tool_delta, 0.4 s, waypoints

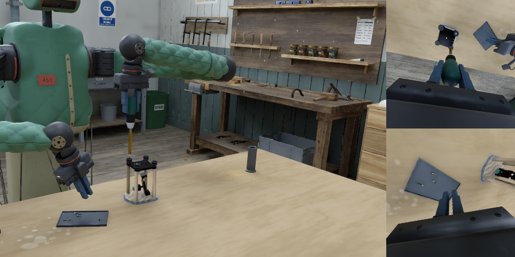R -307 501 1123, 31 92 23, 50 -37 79, 9. L -201 262 1307, -1 100 0, -77 -1 -64, 34. Camera 1344, 1 24 97, 100 -5 0

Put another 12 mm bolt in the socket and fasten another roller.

R502490518527514443510 L500500500500500500490
